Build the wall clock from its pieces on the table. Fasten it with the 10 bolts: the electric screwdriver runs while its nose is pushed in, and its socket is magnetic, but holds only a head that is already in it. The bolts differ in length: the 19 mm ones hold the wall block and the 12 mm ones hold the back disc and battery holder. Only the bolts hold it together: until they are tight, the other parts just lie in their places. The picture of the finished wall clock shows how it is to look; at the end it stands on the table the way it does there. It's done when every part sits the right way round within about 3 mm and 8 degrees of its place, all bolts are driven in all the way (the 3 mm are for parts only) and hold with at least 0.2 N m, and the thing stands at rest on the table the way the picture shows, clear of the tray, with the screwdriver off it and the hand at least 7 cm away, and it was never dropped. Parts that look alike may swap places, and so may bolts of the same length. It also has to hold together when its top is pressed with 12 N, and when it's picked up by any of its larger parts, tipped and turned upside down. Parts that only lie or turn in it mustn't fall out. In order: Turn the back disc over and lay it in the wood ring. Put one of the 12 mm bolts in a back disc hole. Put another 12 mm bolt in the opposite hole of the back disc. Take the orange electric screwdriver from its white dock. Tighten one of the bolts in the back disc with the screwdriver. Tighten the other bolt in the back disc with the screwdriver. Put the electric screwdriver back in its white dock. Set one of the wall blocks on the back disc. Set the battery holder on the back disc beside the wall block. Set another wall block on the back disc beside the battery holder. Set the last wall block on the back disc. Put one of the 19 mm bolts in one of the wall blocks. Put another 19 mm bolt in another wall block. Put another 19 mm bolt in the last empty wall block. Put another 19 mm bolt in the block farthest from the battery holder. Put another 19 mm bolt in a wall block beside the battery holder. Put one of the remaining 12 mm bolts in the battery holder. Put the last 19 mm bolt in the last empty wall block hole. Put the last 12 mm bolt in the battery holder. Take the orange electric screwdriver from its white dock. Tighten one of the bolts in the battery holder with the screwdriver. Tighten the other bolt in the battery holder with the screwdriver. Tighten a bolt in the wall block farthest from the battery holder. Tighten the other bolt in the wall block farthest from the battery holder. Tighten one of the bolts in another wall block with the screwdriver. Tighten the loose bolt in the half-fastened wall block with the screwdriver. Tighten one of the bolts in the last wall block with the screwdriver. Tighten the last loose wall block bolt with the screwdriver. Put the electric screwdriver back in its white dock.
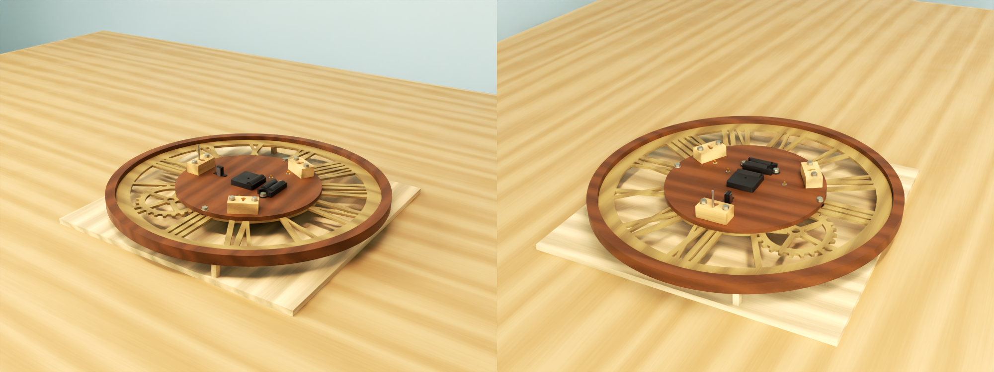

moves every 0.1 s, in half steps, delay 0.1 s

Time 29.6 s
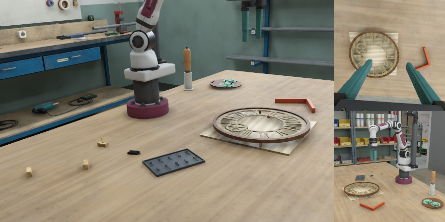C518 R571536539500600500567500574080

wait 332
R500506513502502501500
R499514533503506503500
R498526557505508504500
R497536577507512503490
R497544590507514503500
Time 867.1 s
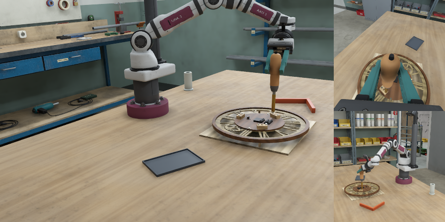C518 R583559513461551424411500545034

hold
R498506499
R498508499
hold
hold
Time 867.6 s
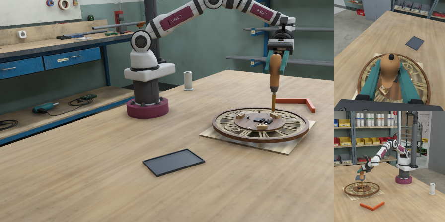C518 R583560513461552424411500545034

hold
hold
R499508502
hold
hold
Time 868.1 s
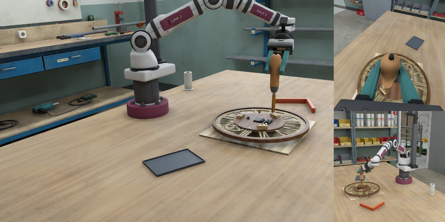C518 R583560513461551424411500545034

hold
R498508499
hold
hold
hold
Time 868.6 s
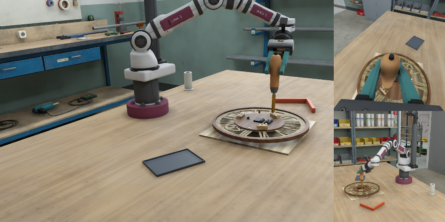C518 R583560513461551424411500545034

hold
hold
R500508500
hold
hold
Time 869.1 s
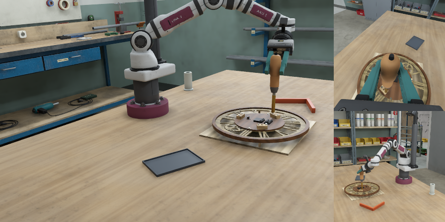C518 R583560513461551424411500545034

hold
R497508500
hold
hold
hold
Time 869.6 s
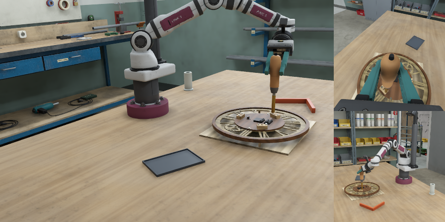C518 R583561513461551423411500545034

hold
hold
R500508500
hold
hold
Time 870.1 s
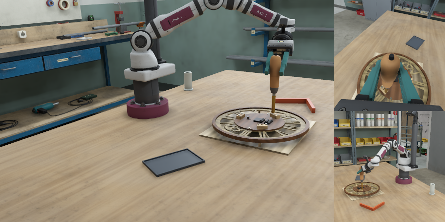C518 R583561513461551423411500545034

hold
hold
hold
hold
R497508500
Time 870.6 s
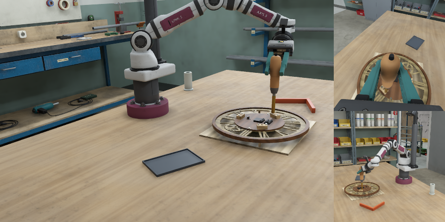C518 R583561513461551423411500545034

hold
hold
R500506500
hold
hold
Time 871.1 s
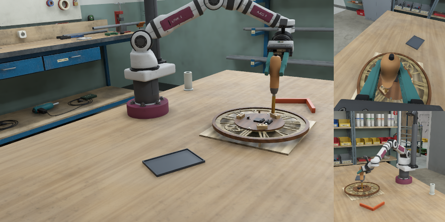C518 R583561513461551423411500545034

hold
hold
R497508500
hold
R498506499
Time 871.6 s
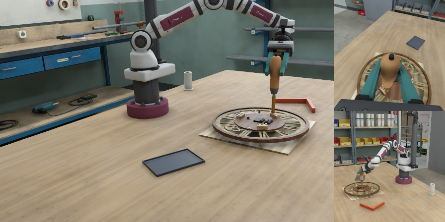C518 R583561513462551423410500544034

hold
hold
R499508502
hold
hold
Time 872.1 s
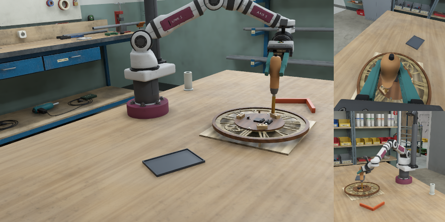C518 R583561513461551423411500545034

hold
hold
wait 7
R498506499
R497498503498500499500
R498492509496500499500
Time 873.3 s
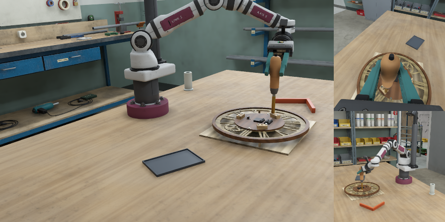C518 R583561513461551423411500545034

R497494516488500498500
R498498522483502499500
R499498527480502499500
R499498530477502500500
R499500530478500498500
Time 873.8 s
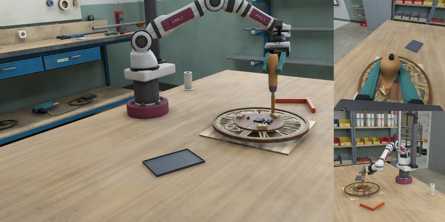C518 R582560519462540417411508545034

R497502529478500498500
R499502527480500499500
R498502524483502499500
R499500517488502498500
R498496512493500499500
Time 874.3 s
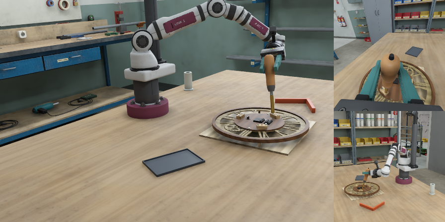C518 R582560526462523410411517542034

R499484507496500499500
R500476503
R503482500
hold
hold
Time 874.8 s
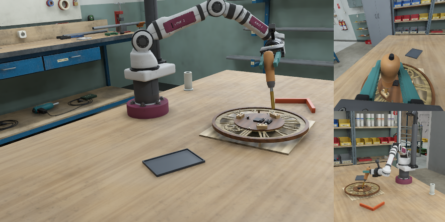C518 R582557527462521410411518542034

hold
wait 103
R501498506501500498500
R502496517503500493500
R504492534508502483500
R506490553513504477500
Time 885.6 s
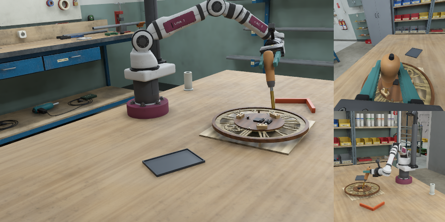C518 R582557528463523410411520542034

R507488567515506471500
R507488575518506468500
R506488579521508468500
R504488581522510469500
R504488581524510470500
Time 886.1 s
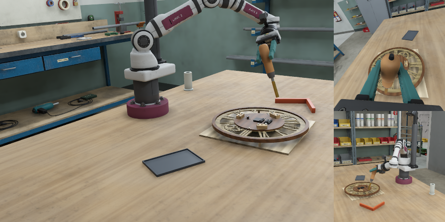C518 R584554546467545417421535550034

R502488584525510472500
R498490586527512473500
R497492587529514474500
R495492589529516477500
R488490591529518480500
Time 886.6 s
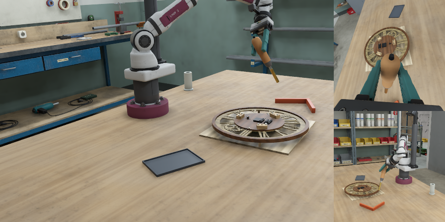C518 R584552568474570433436539566034

R484488593531520481500
R480488592531522484500
R477488592531522487500
R472490593532524492500
R466492593531526497500
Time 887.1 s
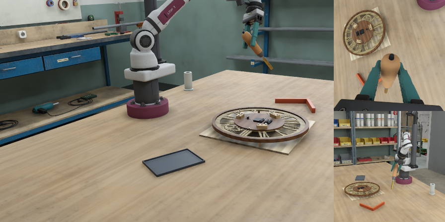C518 R580549591478588458455529584034

R459492593531526500500
R450490591530528504500
R442488587528530510500
R438488583526530513500
R438490581523530516500
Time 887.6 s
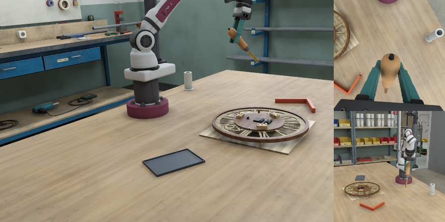C518 R568547615470595488477505597034

R438490576521528519500
R436490569518528522500
R434490563516528525500
R431490557513528528500
R432490553510526529500
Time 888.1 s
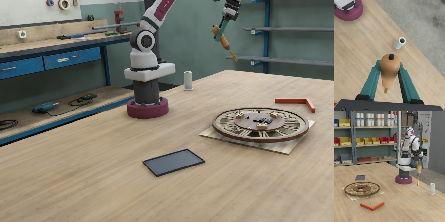C518 R551545634454588513503486599034

R431490547508526532500
R431494544505524532500
R429494543502522532500
R429494543501522534500
R430496542498522534500
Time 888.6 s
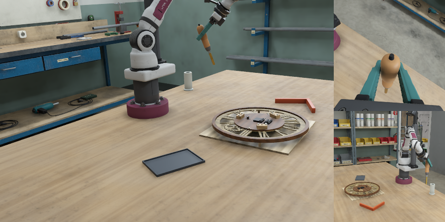C518 R533544646437572530528485595034

R434504537496520533500
R441518532495516532500
R454536525494512526500
R474556513497508516500
R489570504499504507500
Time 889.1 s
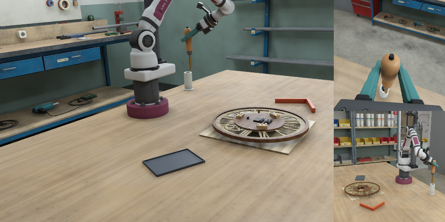C518 R517547656425554538545499589034

R497574500499502502500
R500566500
R501552498
R500534497
hold
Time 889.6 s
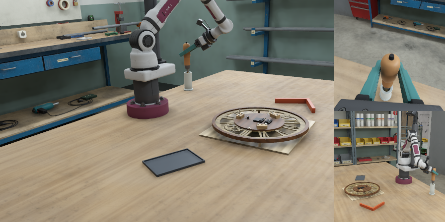C518 R516565656424551540547501588034

R500504500
hold
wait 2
R500500500
R500502500
R502504501
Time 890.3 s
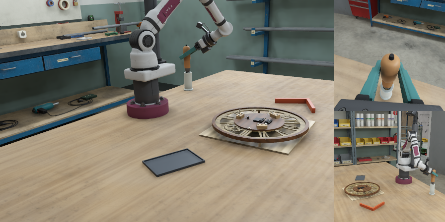C518 R515567656424552540547501588034

R503506500
R503506500
R500506500
R500506500
R500508500
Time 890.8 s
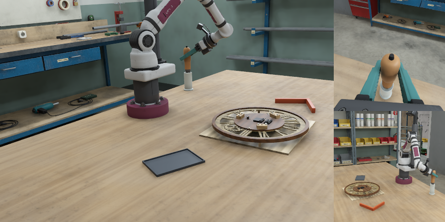C518 R516568656424552540547501588034

R500508500
R500508500
R500498500
hold
hold
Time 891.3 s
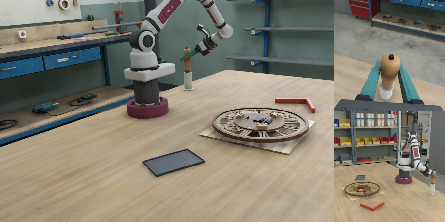C518 R516570656424551540547501588034

hold
hold
R500500500500500500518
hold
hold
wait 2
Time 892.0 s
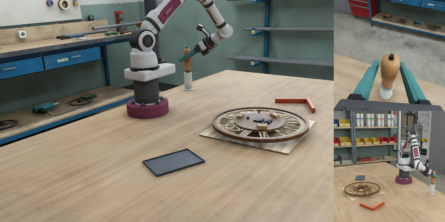C518 R516569656424552540547501588052

hold
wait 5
R500498500500500500503
R502486501
R502470501500500500509
R500452500
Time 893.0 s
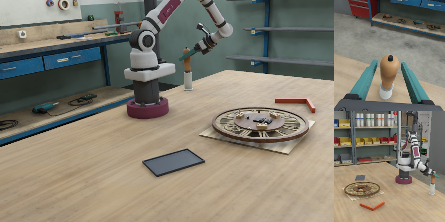C518 R516568656424552540547501588061

R500440500500500500506
R499436502
R497438503
R499450502
R500466500
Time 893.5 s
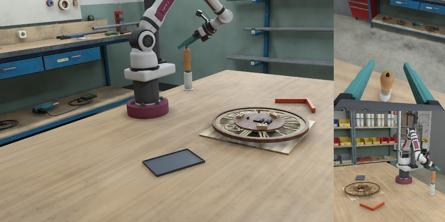C518 R516552657425552540547501588067

R500482500
R499494502500500503506
hold
R500500500
R500500500500500500497
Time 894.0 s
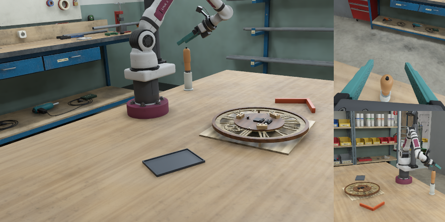C518 R516549657424551540547501588073

hold
hold
hold
hold
hold
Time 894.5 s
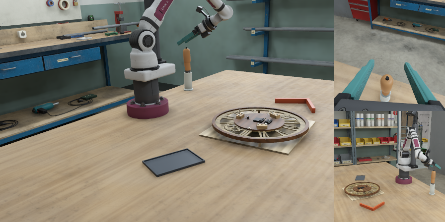C518 R516549657424551540547501588070

hold
hold
hold
hold
hold
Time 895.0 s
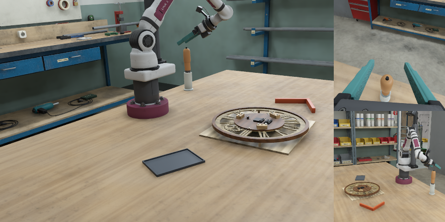C518 R516549657424551540547501588070

done
